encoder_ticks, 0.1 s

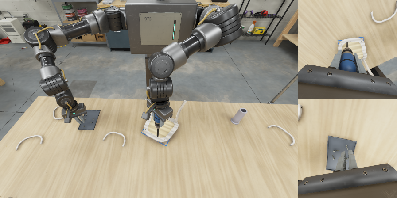R joints 88 55 -115 92 -63 -2 -79, 490 -447 45, 0 0 -100, 44 -90 0, 9. L joints 106 -6 -119 74 -64 23 -58, 565 1 187, 0 0 -100, -75 -66 0, 35. Torso joints 734. Base. Camera 910 -15 713, -67 -5 -74, -5 100 -2
3047,2671,740,3096,1327,2024,1147,9,3251,1979,694,2885,1315,2313,1391,35,734,0,0,2048

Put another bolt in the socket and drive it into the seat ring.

3046,2671,740,3095,1328,2024,1147,10,3249,1979,694,2885,1316,2311,1392,0,734,0,0,2048
